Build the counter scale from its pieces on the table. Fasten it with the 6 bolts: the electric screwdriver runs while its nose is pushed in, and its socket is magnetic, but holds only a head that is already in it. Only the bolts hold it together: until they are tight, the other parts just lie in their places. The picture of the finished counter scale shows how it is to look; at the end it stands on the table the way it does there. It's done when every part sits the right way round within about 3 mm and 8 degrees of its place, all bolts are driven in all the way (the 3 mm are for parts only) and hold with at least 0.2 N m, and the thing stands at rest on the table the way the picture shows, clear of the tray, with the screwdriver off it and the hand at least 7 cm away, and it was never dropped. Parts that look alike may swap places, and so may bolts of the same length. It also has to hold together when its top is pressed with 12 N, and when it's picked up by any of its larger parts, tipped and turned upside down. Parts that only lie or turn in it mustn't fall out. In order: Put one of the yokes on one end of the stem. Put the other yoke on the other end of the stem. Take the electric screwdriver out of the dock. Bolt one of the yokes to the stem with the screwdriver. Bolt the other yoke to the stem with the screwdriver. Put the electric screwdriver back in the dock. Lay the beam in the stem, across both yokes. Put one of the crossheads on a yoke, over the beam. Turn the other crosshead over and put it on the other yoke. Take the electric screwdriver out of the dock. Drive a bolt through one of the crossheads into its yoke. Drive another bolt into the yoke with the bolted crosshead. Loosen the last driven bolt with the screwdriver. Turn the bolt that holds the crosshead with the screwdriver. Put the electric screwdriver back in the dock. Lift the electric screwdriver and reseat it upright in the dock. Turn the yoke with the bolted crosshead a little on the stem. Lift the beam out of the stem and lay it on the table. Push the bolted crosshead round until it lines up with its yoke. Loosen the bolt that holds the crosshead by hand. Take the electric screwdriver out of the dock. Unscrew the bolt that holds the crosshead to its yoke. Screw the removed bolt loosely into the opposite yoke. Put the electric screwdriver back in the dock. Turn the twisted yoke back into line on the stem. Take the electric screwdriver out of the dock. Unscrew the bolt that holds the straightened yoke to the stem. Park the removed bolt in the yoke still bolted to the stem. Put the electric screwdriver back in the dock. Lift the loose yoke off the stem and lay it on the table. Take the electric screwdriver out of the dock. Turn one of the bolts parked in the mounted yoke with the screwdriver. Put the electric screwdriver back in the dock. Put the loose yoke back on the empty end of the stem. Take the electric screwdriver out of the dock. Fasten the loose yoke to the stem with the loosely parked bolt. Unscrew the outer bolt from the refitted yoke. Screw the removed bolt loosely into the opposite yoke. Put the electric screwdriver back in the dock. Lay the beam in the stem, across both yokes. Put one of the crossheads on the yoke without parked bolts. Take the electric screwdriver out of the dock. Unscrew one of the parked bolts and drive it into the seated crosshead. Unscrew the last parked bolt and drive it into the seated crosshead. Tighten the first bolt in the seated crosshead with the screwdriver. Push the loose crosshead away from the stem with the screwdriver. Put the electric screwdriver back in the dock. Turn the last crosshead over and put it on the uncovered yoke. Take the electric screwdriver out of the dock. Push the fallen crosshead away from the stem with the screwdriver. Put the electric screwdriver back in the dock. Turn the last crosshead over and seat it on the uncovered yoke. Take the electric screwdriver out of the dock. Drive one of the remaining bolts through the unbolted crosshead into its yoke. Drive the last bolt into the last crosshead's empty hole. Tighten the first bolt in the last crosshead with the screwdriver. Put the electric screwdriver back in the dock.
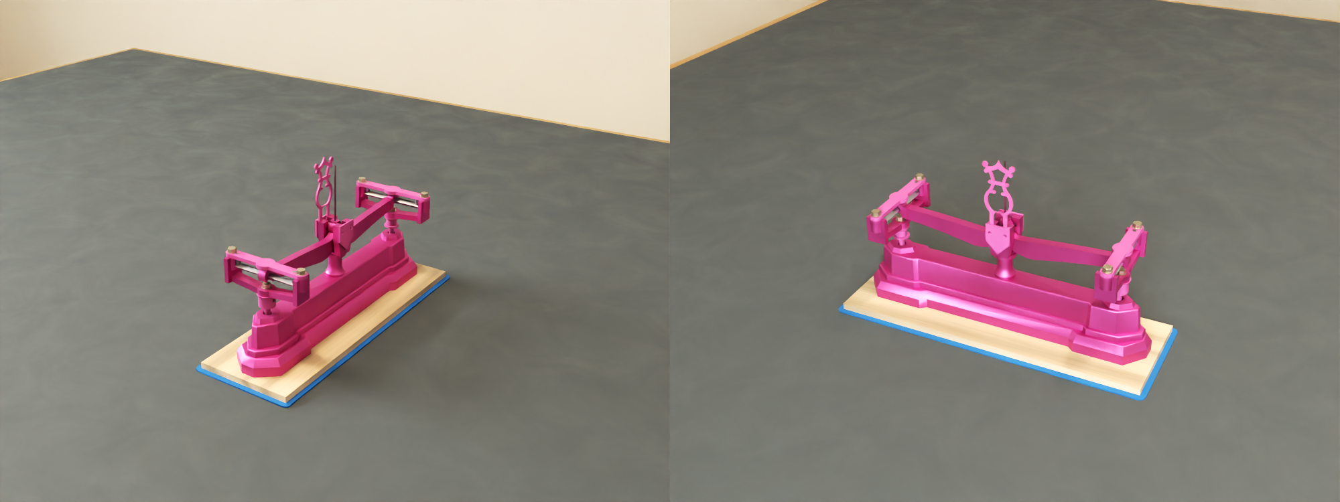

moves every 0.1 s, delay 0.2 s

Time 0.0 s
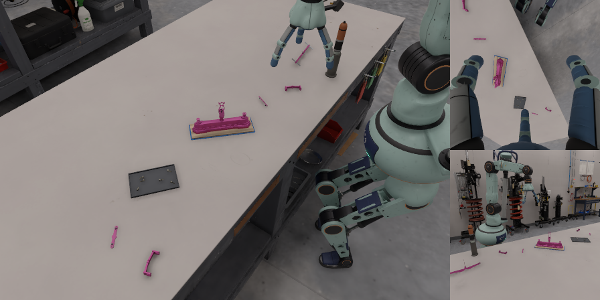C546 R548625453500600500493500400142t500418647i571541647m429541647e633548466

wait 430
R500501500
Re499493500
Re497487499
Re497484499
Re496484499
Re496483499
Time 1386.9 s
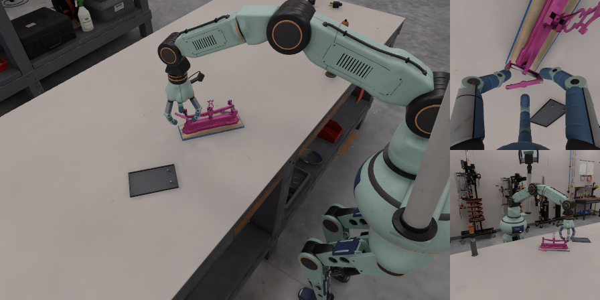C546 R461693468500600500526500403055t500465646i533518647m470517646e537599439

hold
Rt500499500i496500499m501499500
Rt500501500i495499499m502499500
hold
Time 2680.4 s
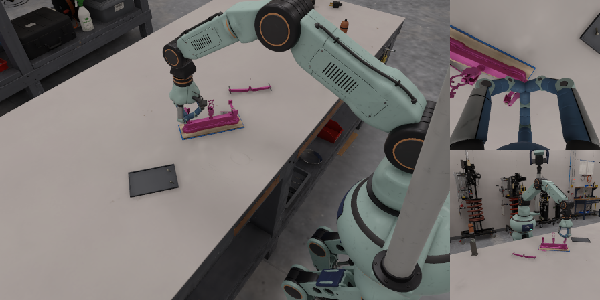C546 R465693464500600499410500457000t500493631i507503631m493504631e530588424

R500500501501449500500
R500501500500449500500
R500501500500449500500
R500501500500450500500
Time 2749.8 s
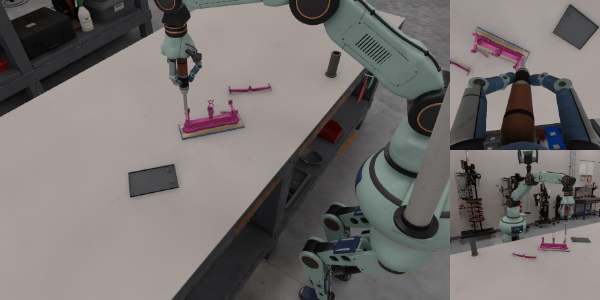C546 R464652464499600501401499486022t500474645i514507643m486507643e547579435

R501500502500532501500
R501500501499533500500
R501501501499533500500
R501500502499533501500
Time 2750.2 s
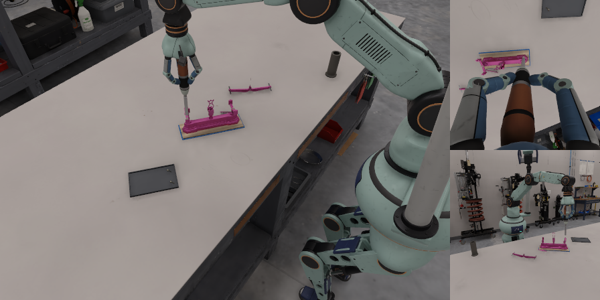C546 R465653464499600501409498541022t500474645i514507643m486507643e547579435

R501499502499532501500
R501500501499533500500
R501501500500533500500
R502500500500532500500m519480484
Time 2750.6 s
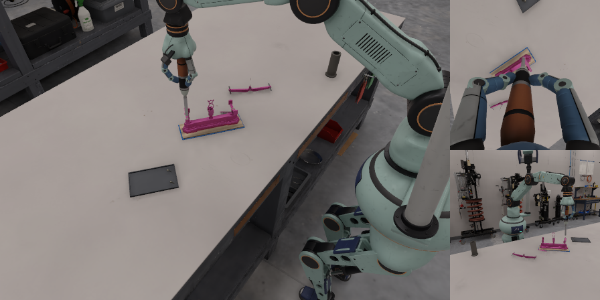C546 R465653465498600500441499580022t500474645i514507643m486507643e547579436

R502499500499532501500
R501500501499533501500
R501500501499533500500
R502500500499532500500
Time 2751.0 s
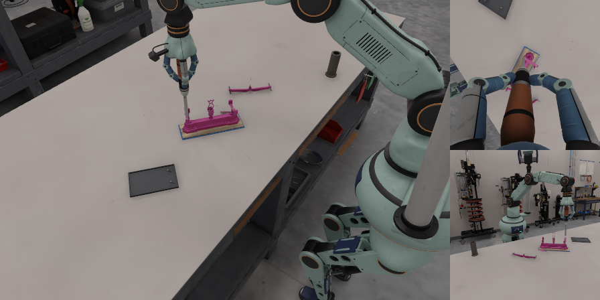C546 R466653465498600501480499598022t500474645i514507643m486507644e548578436

R502500500499532500500
R502500499499533500500
R501500499500533500500
R501500499500533500500
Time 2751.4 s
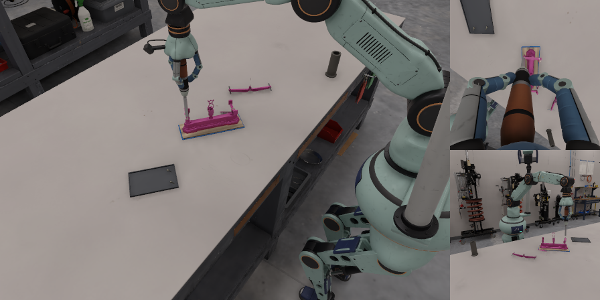C546 R466654465499600500536500593022t500474645i514507643m486507644e548578436

R501500499499532500500
R501500499499533500500
R501500499500533500500
R501500499500533500500
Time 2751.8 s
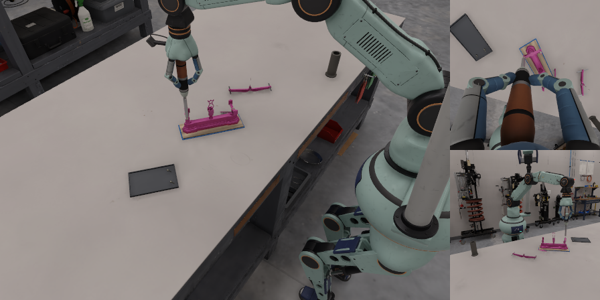C546 R467654465499600500572501569022t500474645i514507643m486507644e548577436

R501499499499531501500
R501499499499528501500
R501499499500522500500
R500499499500515500500
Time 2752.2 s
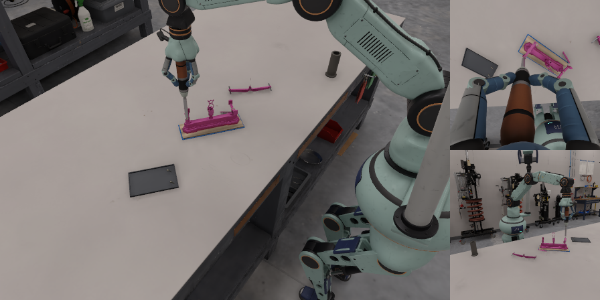C546 R467655464499600500597501522022t500474645i514507643m486507644e549577436

R500499499500509500500
R500499500500504500500
Rm519480483
R500499500500500500500
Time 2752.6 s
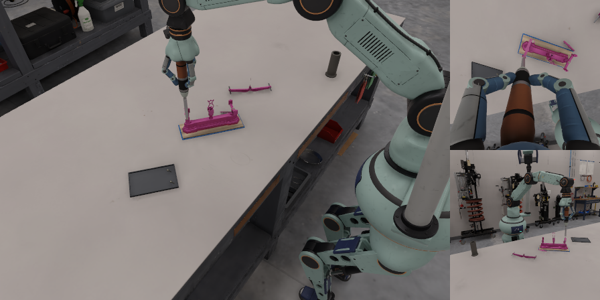C546 R467655464499600500600501506022t500474645i514507643m486507644e549577435

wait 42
R500500500
R500501501
R500502501
R500502501
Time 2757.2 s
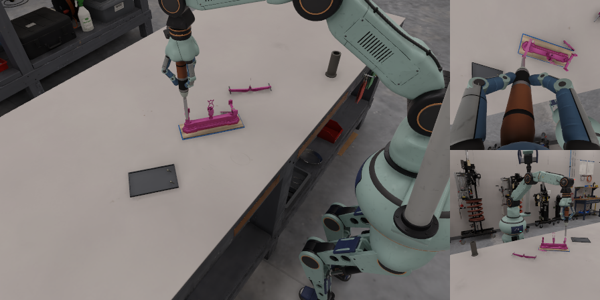C546 R467655464499600500600501506022t500474645i514507643m486507644e549577435

R500503501
R500503501
R501503500
R501503499
